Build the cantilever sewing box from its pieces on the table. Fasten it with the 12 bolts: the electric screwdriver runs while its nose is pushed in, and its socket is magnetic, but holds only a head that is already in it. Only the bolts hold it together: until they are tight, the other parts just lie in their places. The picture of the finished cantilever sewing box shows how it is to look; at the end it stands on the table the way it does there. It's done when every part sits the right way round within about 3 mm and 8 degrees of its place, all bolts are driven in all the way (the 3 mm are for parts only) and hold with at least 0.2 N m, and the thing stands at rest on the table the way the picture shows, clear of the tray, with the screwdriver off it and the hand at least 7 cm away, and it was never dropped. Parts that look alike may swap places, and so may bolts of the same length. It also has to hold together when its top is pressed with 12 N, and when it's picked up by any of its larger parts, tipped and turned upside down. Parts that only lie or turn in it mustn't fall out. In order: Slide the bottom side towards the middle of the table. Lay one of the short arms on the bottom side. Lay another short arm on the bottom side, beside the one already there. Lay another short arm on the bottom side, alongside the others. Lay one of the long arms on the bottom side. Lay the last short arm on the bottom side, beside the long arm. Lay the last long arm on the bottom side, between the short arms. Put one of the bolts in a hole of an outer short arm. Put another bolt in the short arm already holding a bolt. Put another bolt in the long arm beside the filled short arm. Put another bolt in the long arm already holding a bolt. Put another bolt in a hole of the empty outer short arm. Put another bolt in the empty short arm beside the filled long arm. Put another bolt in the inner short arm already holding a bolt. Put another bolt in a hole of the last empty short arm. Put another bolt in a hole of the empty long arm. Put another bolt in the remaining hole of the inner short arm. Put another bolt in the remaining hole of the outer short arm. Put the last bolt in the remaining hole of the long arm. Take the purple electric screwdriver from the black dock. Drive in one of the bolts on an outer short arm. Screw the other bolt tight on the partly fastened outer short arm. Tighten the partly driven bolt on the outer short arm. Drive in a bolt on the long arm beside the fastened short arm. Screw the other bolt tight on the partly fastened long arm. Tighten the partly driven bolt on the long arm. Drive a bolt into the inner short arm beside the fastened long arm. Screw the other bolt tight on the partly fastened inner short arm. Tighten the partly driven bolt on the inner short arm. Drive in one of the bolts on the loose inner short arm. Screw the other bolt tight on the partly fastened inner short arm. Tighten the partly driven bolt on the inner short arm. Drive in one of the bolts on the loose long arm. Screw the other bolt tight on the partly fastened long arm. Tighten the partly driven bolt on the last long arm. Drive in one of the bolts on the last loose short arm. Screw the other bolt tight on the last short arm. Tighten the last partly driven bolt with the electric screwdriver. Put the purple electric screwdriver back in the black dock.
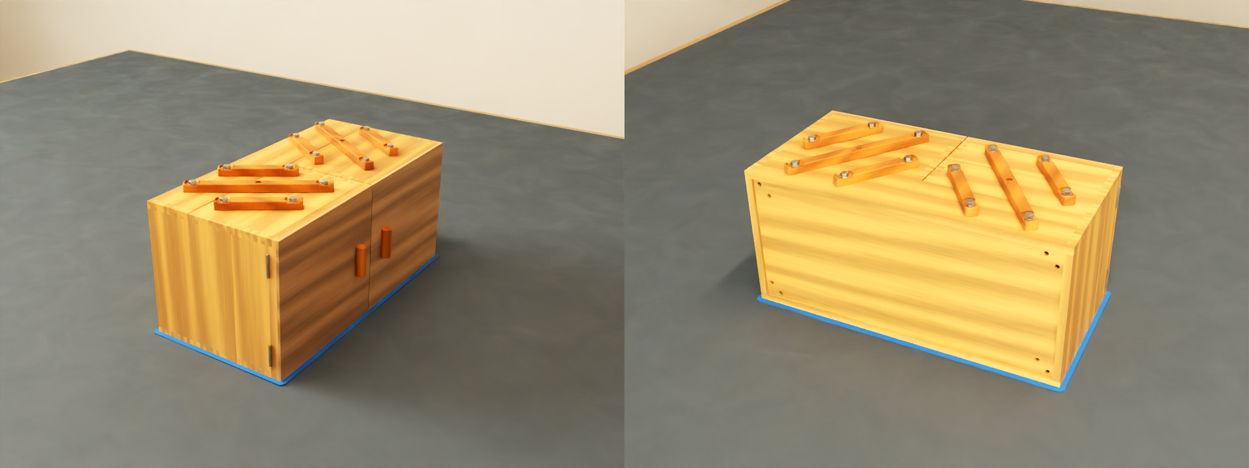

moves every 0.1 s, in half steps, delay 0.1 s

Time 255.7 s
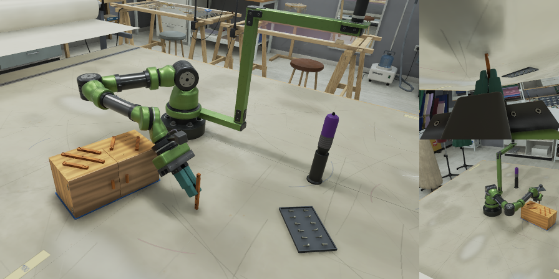C531 R503635412557571458559500581006e415598490

hold
hold
hold
hold
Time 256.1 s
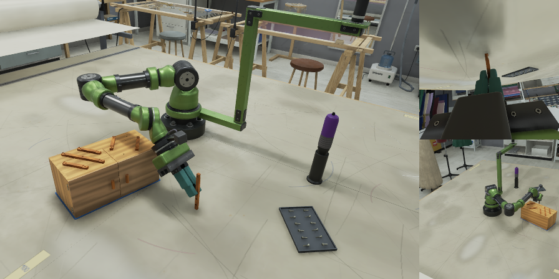C531 R503636412558570458559500581012e414598491

hold
hold
hold
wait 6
R498500500502498502504
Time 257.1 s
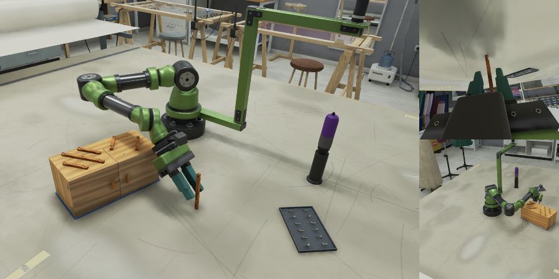C531 R503636412557571459559500581026e415598490

R498498500506490508500
R500498500511480517505e514468465
R502496498513470527500
R504494498516464533504
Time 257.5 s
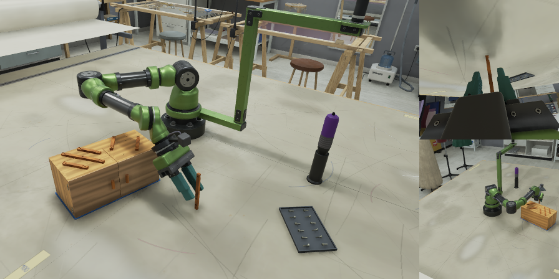C531 R503636412555578468550500586031e416594487

R504492498516460537500
R502492498514460539500
R502494498510460540500
R502496500508460542504e567438449
